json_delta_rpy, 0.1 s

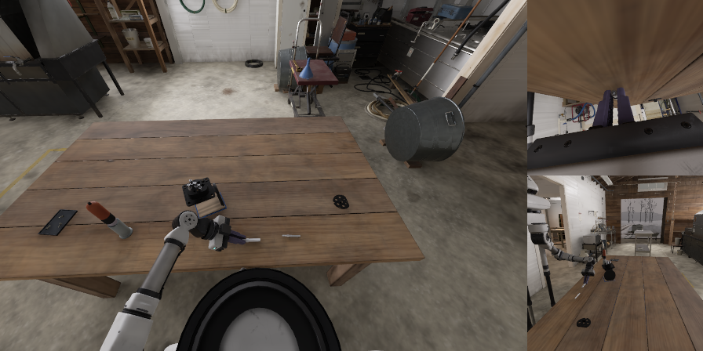R 549 64 779, -2 -76 -65, 100 -3 0, 9. Base. Camera 249 -4 1479, 67 -3 -75, -5 -100 0

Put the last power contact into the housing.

{"arm": {"position": {"x": 3.7, "y": 3.6, "z": 12.3}, "rotation": {"roll": 2.0, "pitch": -0.1, "yaw": 0.3}, "grip": 0.00}}
